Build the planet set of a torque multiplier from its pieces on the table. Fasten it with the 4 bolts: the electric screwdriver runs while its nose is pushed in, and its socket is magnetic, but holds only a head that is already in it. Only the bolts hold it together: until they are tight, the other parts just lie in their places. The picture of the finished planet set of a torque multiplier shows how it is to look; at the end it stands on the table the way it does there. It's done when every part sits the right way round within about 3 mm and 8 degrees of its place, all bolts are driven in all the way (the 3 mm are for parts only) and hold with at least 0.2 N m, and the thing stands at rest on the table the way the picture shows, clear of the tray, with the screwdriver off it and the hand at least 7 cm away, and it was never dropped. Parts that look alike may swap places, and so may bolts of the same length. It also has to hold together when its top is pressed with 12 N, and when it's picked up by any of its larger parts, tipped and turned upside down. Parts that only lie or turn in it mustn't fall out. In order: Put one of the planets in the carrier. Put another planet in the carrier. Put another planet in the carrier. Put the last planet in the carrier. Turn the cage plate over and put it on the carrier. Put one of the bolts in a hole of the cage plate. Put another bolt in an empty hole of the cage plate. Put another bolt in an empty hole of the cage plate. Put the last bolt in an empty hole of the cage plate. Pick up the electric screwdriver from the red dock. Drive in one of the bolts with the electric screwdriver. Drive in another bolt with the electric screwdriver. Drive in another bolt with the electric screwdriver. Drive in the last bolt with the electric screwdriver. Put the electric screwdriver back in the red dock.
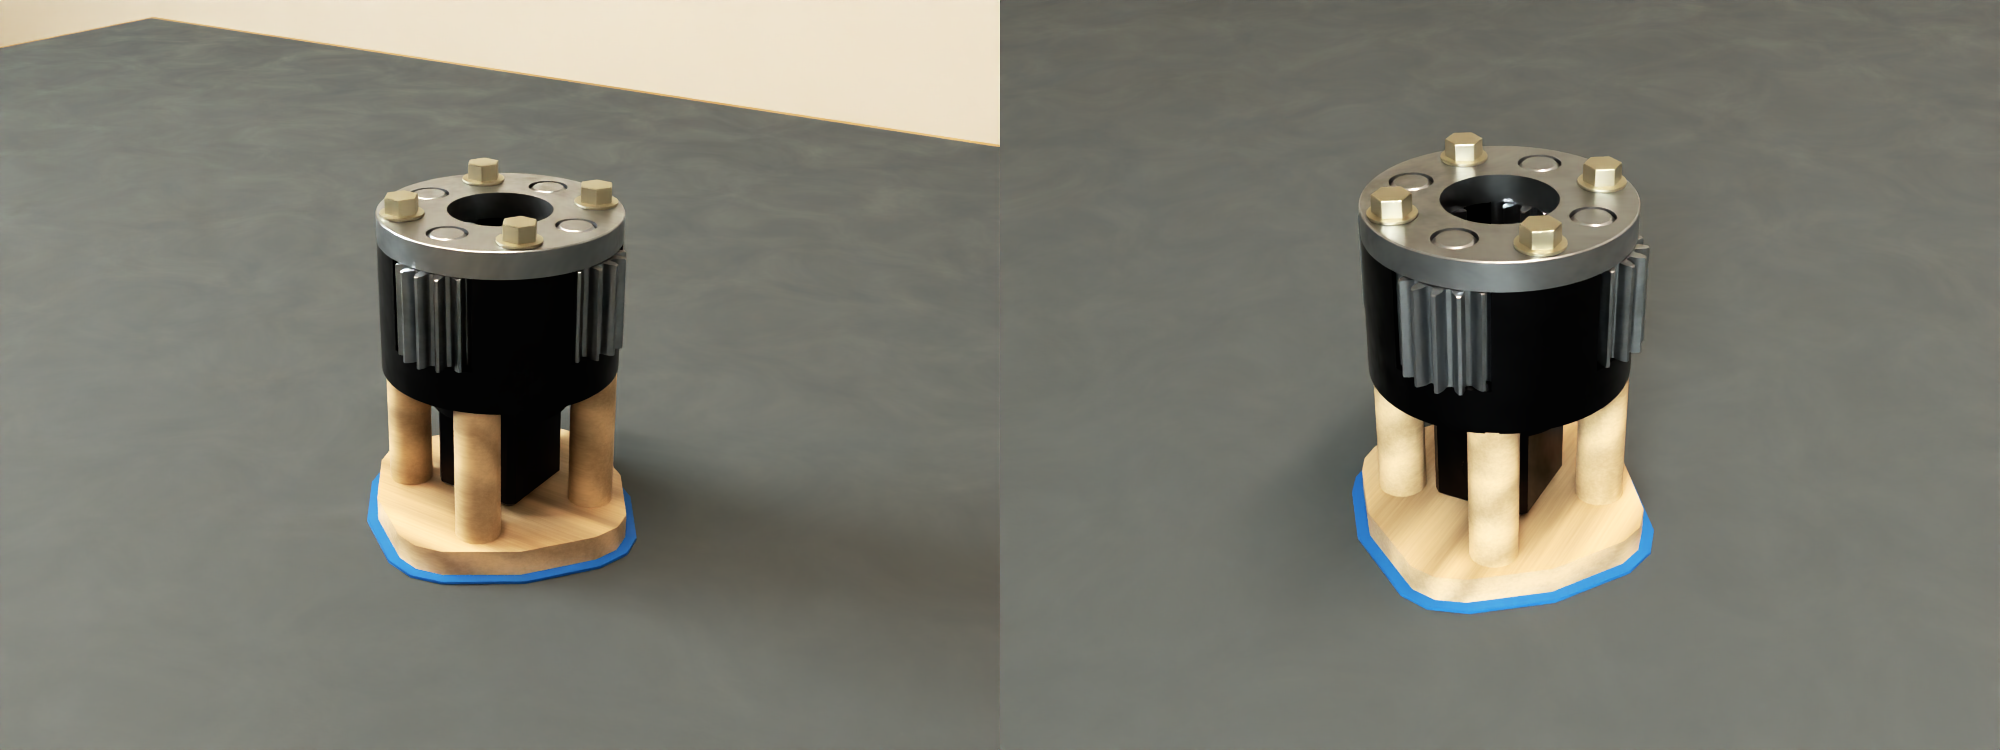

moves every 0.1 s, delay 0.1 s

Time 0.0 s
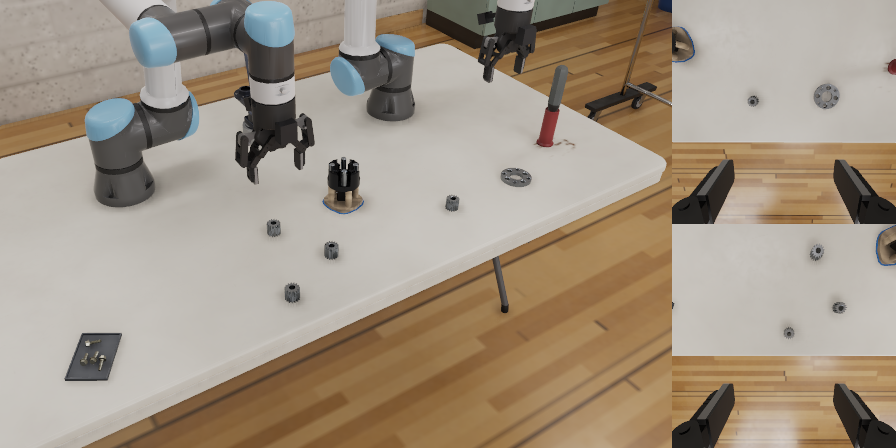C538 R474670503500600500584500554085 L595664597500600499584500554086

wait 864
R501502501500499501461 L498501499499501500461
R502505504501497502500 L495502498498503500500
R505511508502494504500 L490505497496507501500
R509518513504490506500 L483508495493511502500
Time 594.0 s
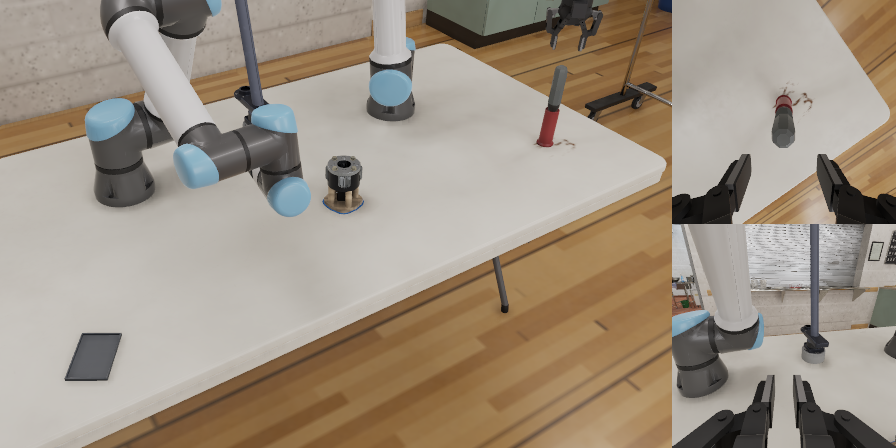C538 R455687560464517592593500536017 L651674665500600499599499486060

done
